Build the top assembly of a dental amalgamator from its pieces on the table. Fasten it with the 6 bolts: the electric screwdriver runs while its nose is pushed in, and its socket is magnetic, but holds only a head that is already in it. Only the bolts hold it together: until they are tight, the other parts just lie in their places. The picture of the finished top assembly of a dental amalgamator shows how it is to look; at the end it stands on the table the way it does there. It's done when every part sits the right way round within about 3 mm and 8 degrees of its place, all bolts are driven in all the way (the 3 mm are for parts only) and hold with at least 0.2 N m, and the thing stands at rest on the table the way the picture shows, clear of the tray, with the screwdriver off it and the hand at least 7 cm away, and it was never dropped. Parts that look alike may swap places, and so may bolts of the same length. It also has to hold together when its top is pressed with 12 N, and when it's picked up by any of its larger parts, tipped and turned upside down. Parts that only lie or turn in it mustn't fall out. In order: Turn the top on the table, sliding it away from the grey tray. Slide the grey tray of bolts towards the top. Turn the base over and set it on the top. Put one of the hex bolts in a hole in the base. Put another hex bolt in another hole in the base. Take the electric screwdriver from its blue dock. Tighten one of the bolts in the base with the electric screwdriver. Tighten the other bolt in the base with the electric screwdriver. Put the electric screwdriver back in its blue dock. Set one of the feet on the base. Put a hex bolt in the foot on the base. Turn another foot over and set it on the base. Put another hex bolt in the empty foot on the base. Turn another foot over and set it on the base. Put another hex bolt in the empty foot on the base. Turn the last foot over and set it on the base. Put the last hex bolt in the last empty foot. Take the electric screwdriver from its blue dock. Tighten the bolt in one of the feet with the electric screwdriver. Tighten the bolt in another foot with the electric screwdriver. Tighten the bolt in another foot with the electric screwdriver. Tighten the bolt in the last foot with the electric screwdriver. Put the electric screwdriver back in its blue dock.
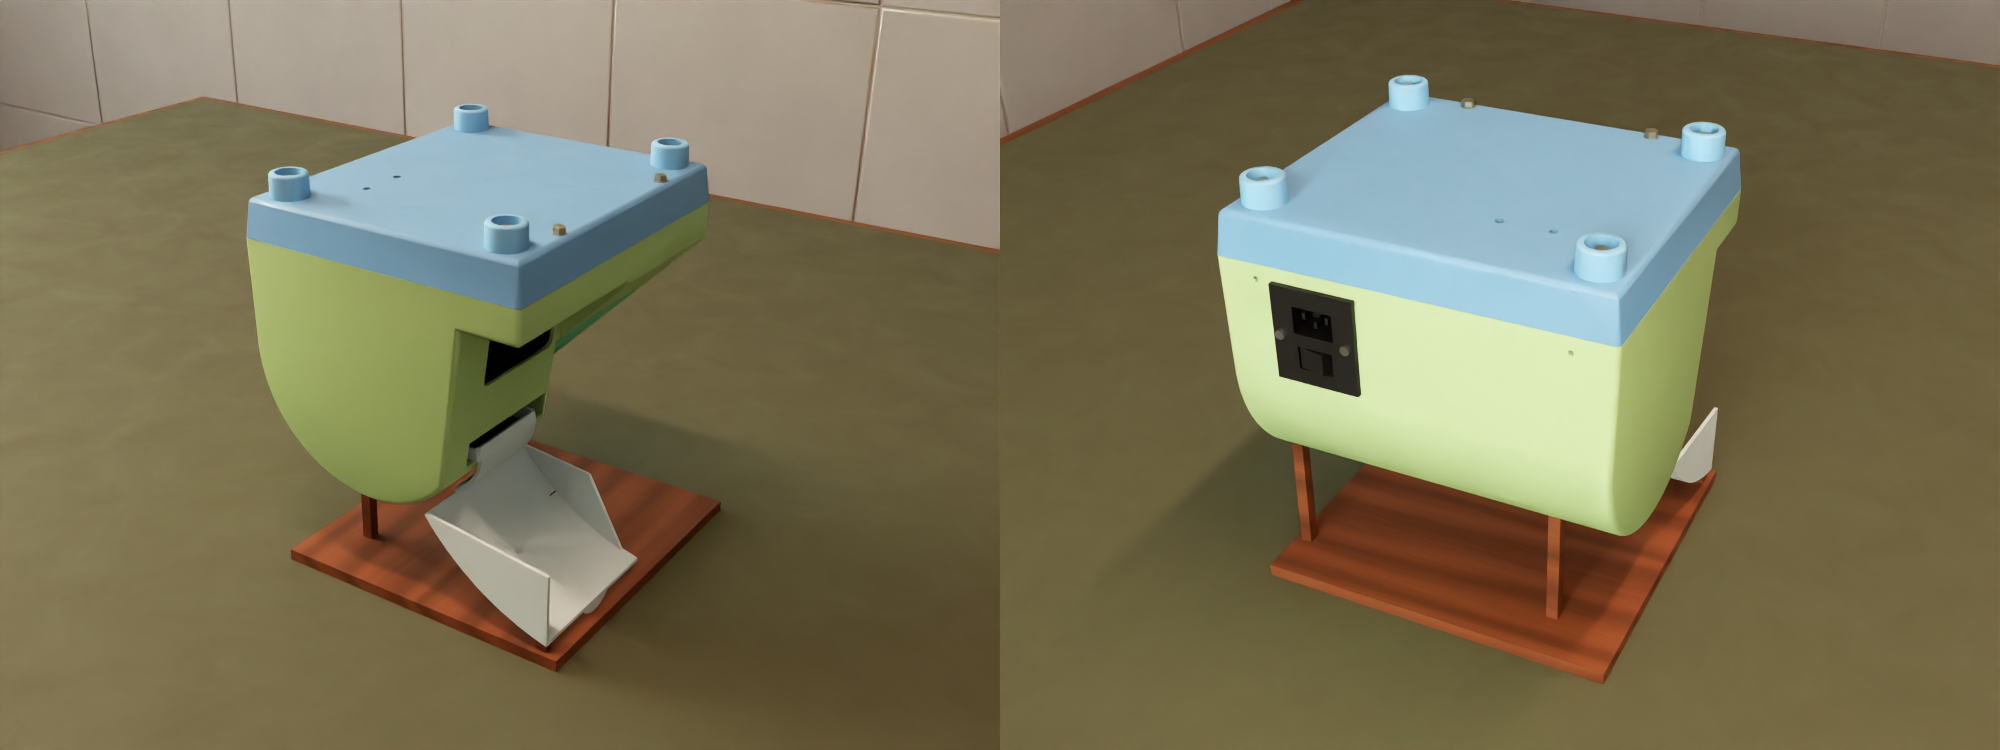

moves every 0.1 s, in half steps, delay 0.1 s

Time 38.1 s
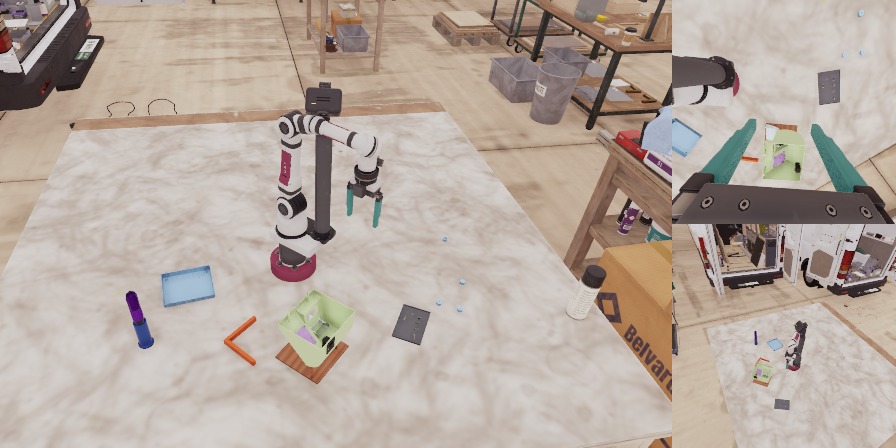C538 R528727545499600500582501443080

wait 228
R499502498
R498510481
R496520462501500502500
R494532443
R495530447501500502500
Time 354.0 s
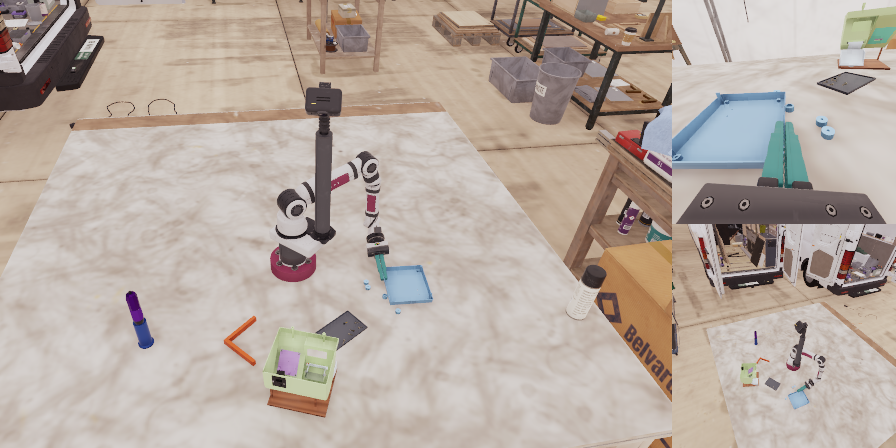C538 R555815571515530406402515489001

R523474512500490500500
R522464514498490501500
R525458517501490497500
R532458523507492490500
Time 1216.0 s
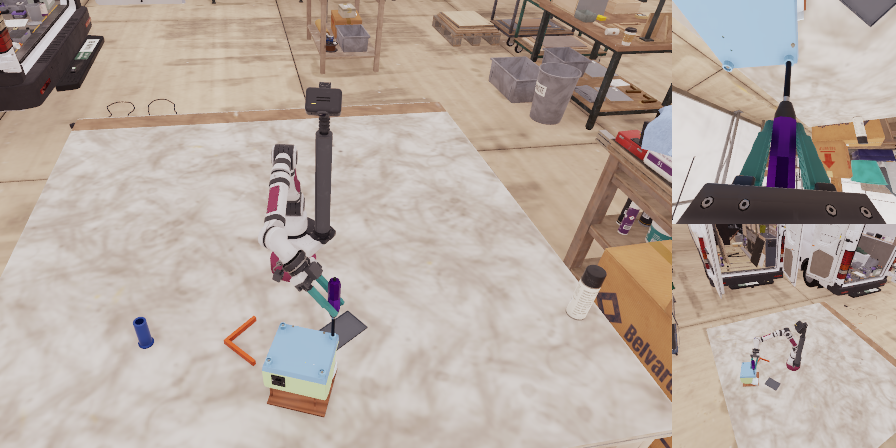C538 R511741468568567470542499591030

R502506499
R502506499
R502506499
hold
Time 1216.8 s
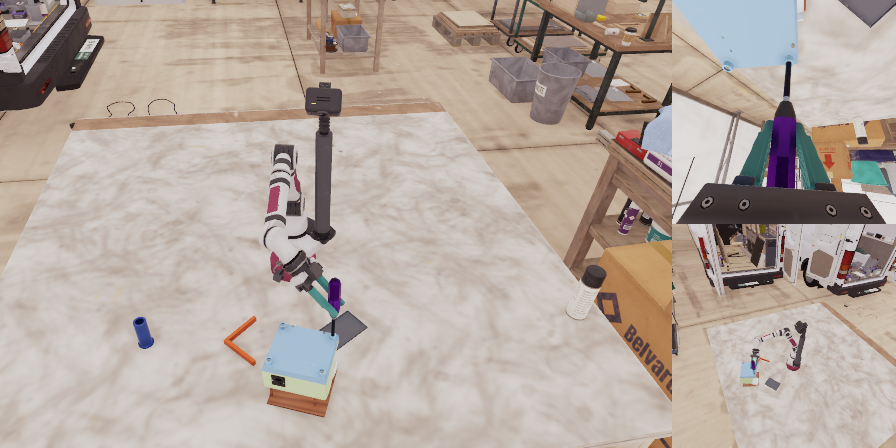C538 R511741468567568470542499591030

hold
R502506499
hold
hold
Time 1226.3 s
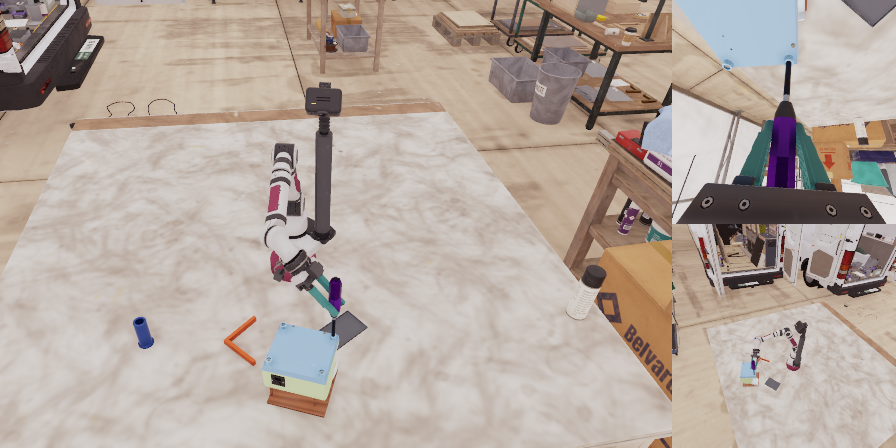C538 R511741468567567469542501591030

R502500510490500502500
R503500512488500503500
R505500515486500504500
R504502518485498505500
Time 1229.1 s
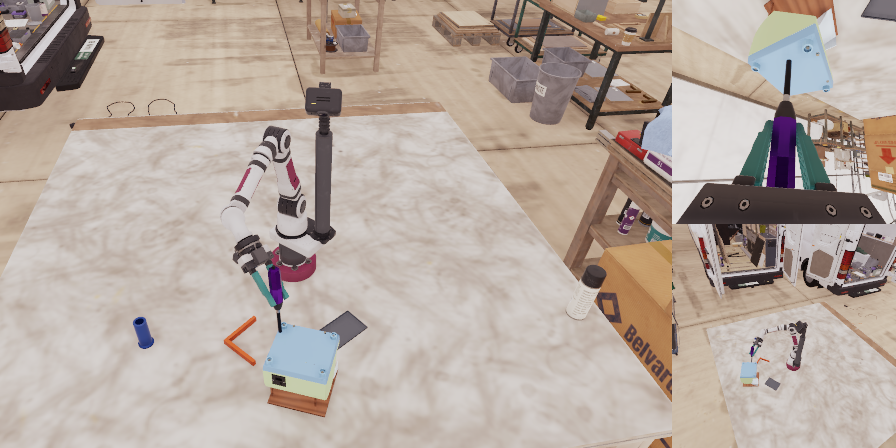C538 R470737469552560438575503566030

R391518497504518505500
R393524503505518502500
R393528507505518502500
R393530512507520501500
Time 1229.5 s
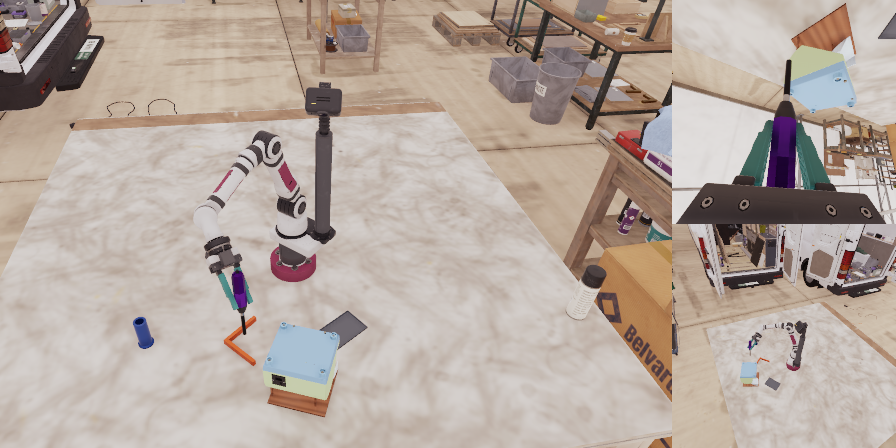C538 R447741468542563435582503556030

R395532515506520499500
R395532520506518499500
R394530524504518500500
R395526526503518501500
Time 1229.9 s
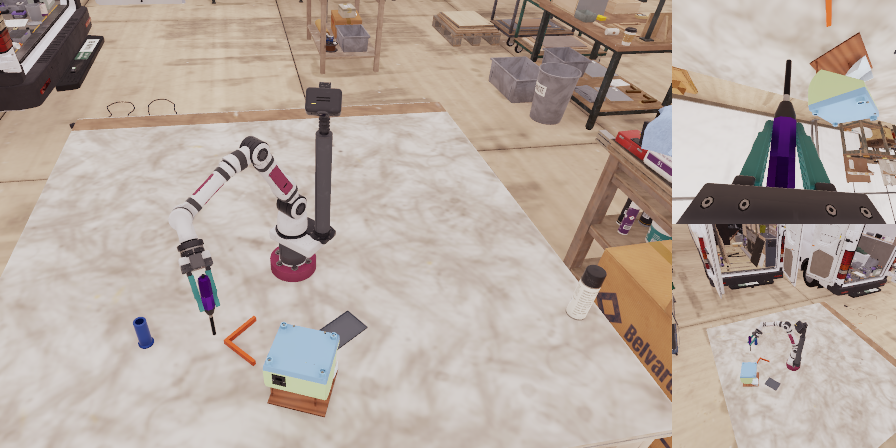C538 R424747472534566433589500545030

R398520527503518501500
R399514529501518502500
R398510531501518502500
R395510535502518504500
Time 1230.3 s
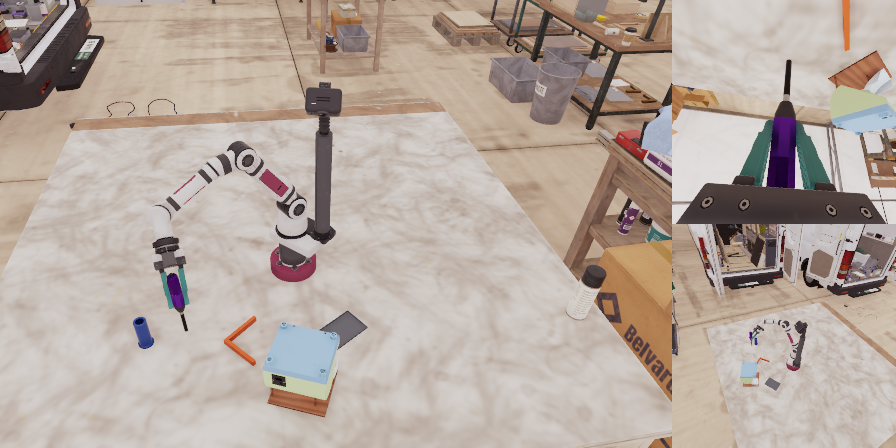C538 R402752478526567430594499533030

R393510540502518504500
R397506543499518503500
R404508544499518503500
R414512542498516501500
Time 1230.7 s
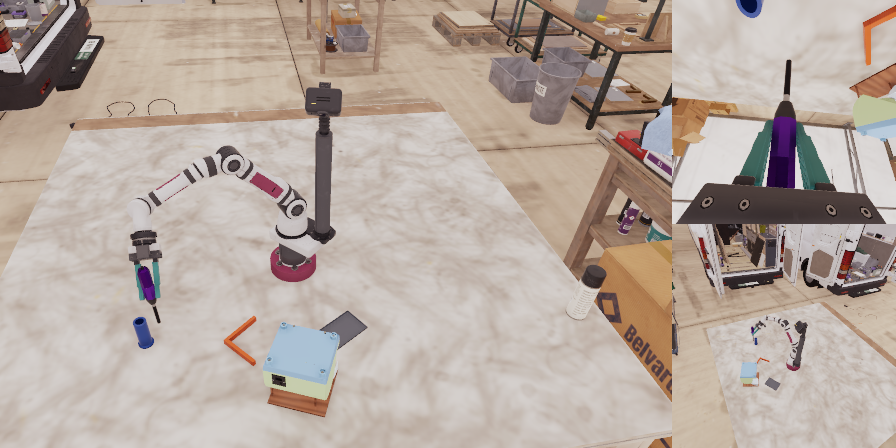C538 R379754486516568428598499521030

R431516536500514500500
R446522531500512500500
R463524521501508502500
R481522511
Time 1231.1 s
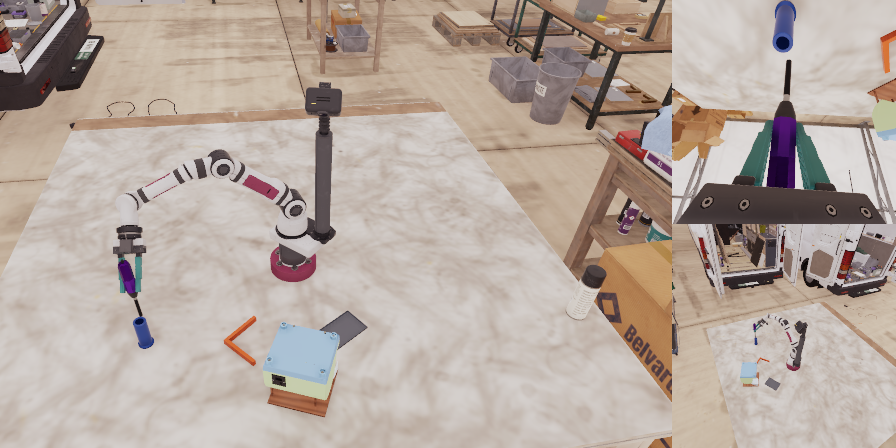C538 R364758494509568427599499511030

R493516503500502500500
hold
hold
hold
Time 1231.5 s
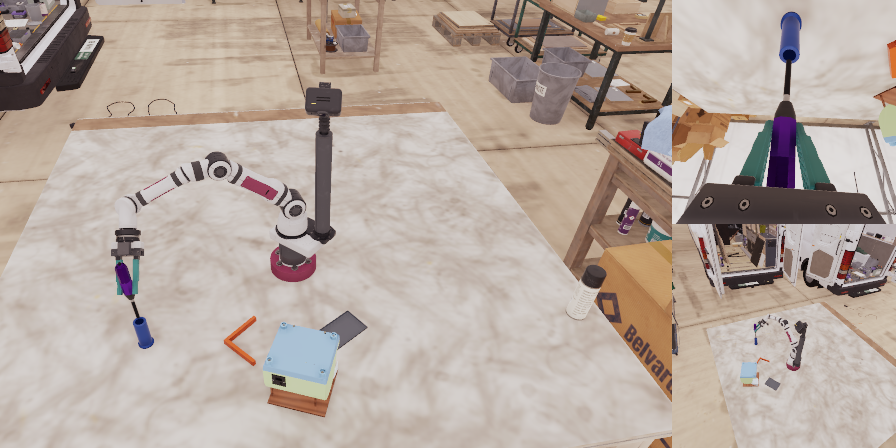C538 R362761496507568427600499509030

hold
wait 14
R500504500
R499518498
R497534499
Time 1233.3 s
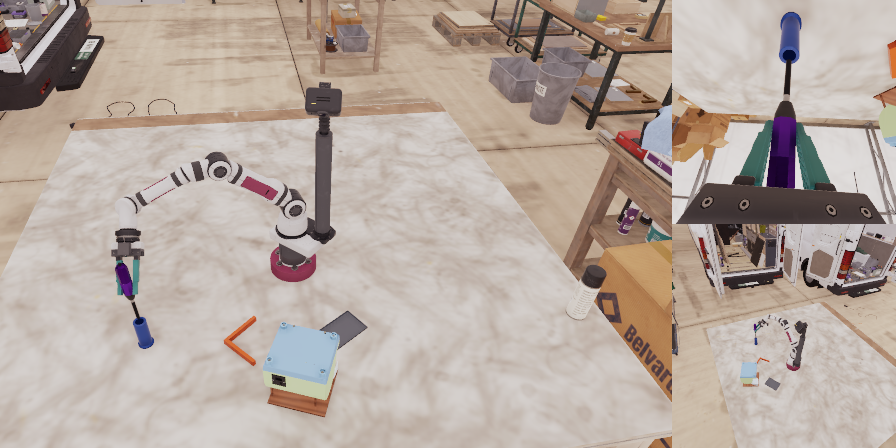C538 R362762495507568427600499509030

R498546501498500501500
R500552500
R501552502
R501552502
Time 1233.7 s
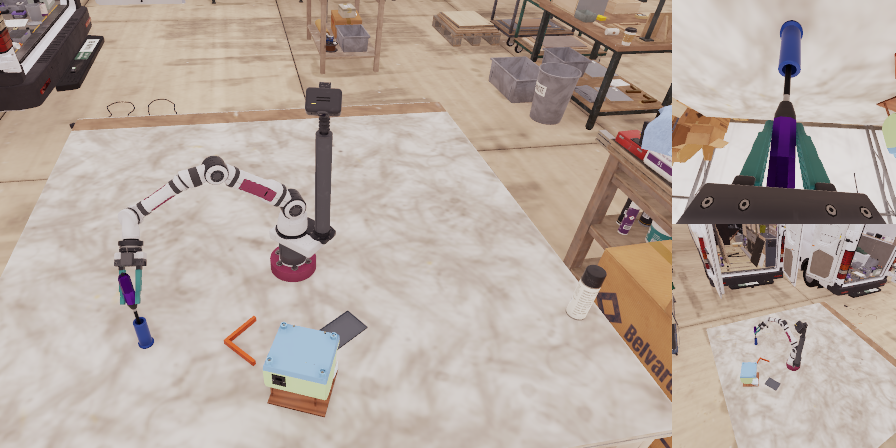C538 R361772495507567426600500510030

R501552502
R501552502
R500548500
R500540500
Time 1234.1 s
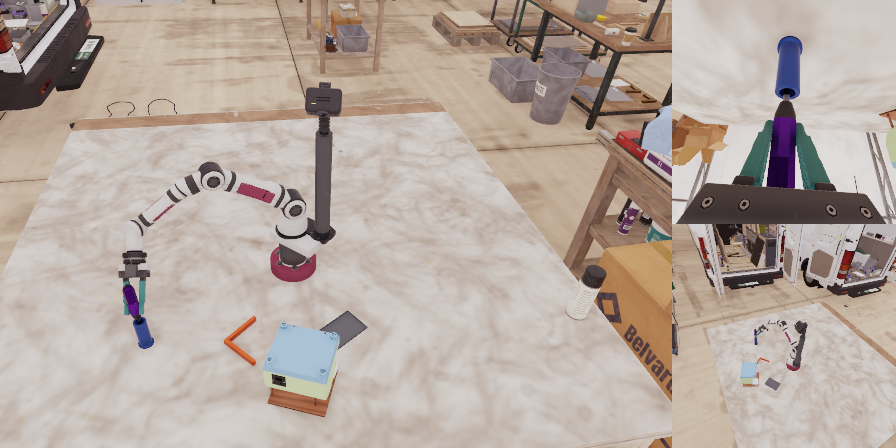C538 R362784495507567426600500510030

R501528502
R499518503
R500508500
R497504499500500500524
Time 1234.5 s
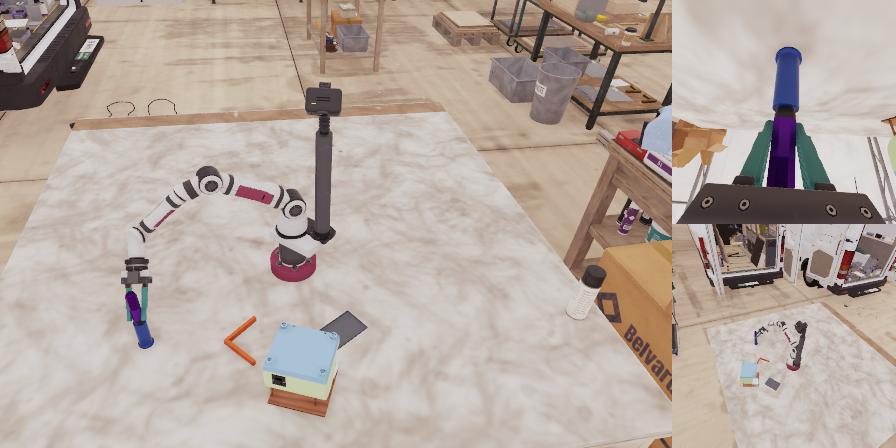C538 R362790496508567426600499510030

hold
hold
hold
hold
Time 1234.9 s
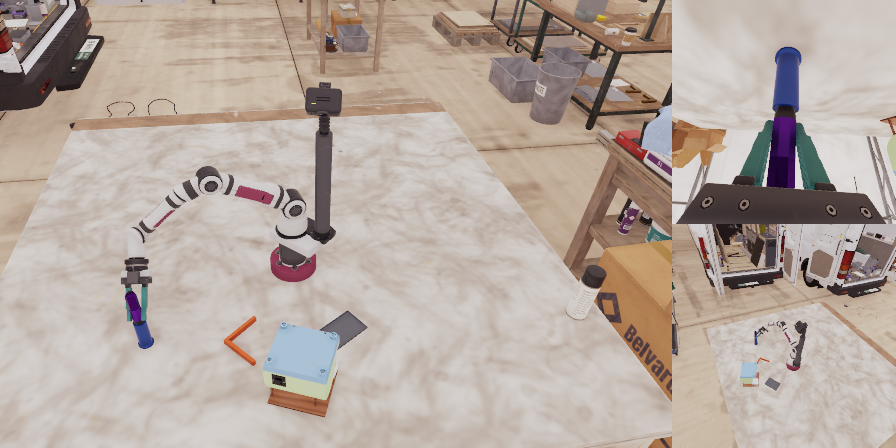C538 R362790496508567426600499510030

hold
hold
hold
hold
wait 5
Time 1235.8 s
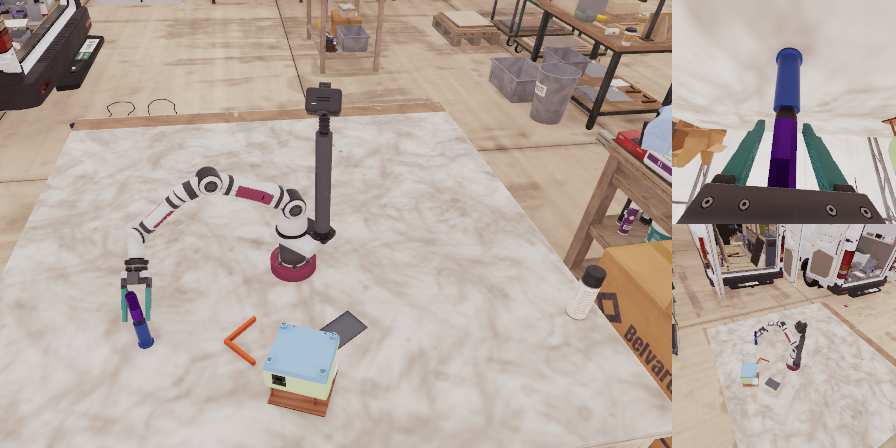C538 R362790495508567426600499510054

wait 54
R500496504500500500504
R500486515
R499474527500500500511
R496462535
R496456535500500500507
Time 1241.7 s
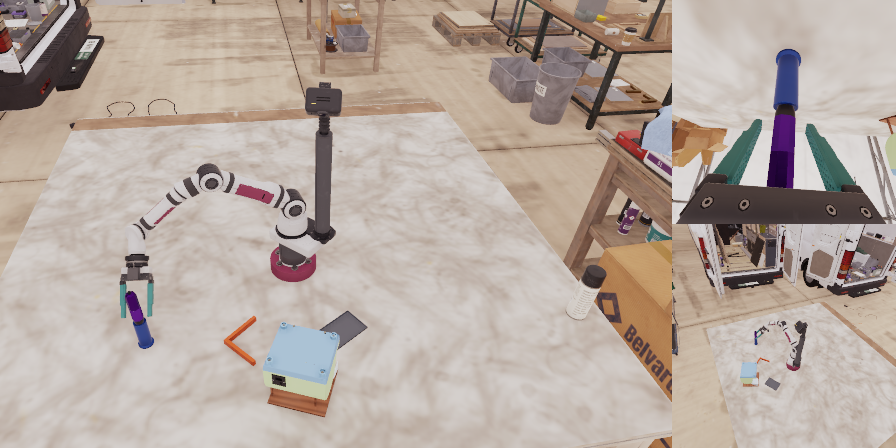C538 R361787499507567426600499509065

R497454532
R498454529500500500506
R497458523
R499466516
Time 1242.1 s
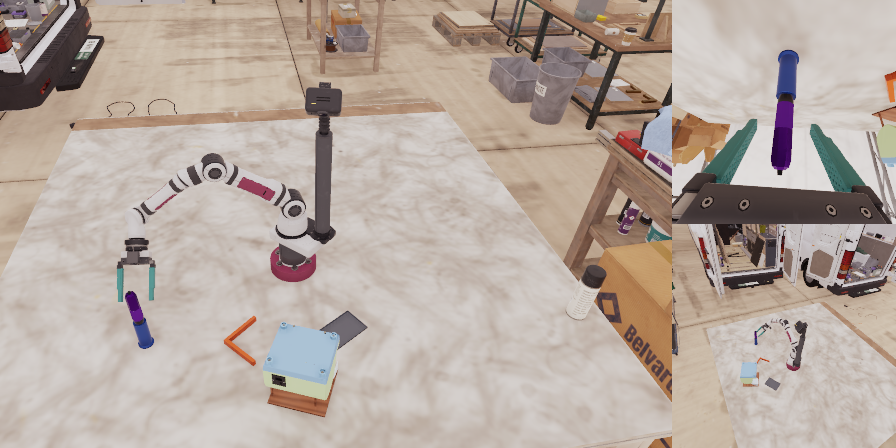C538 R361777506507567426600500509078

R498474510
R501484506
hold
hold
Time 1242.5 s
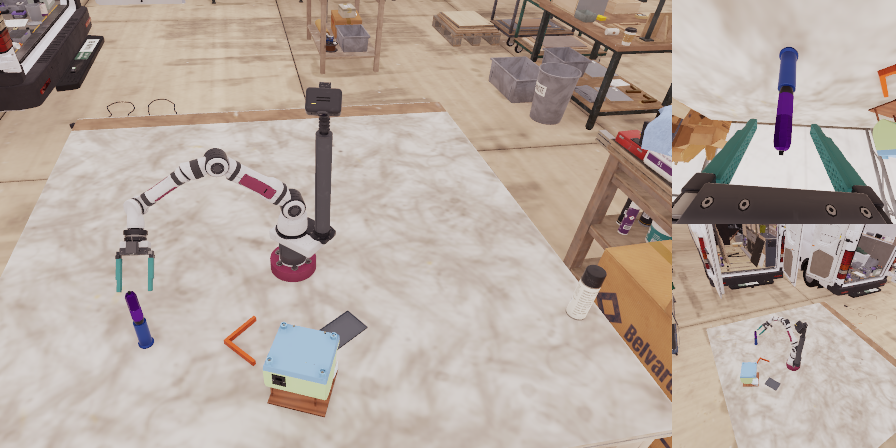C538 R360771508507567426600500509078

hold
hold
hold
hold
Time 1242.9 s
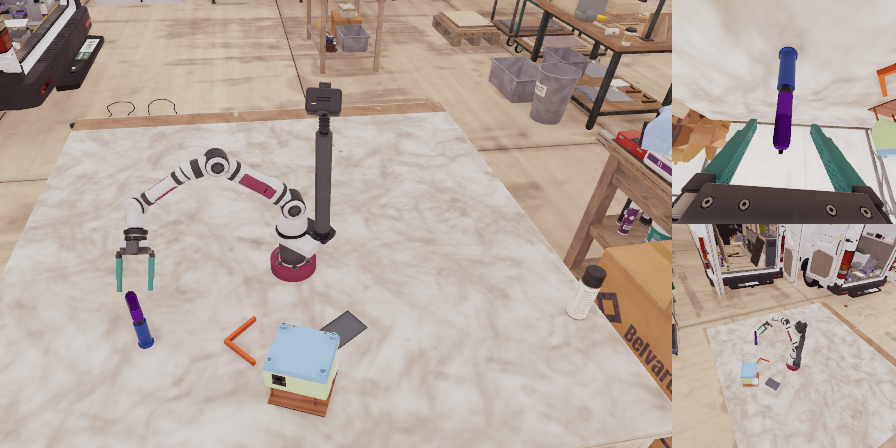C538 R361771508507567426600500509078

hold
hold
hold
hold
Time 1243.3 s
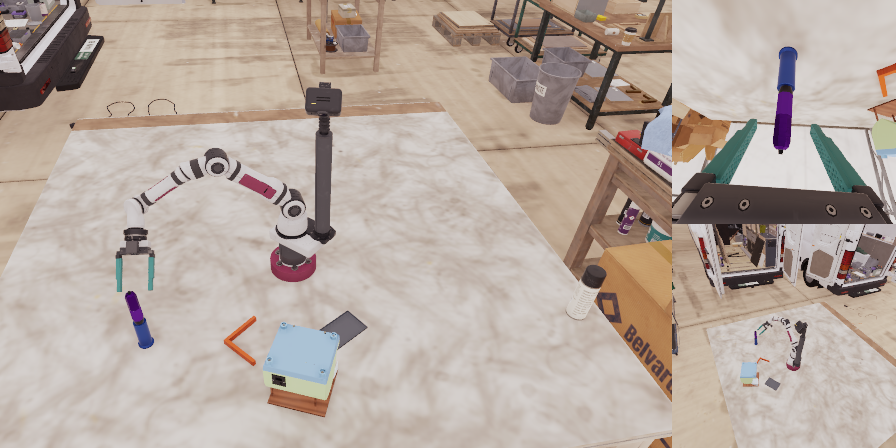C538 R361771508507567426600500509078

done
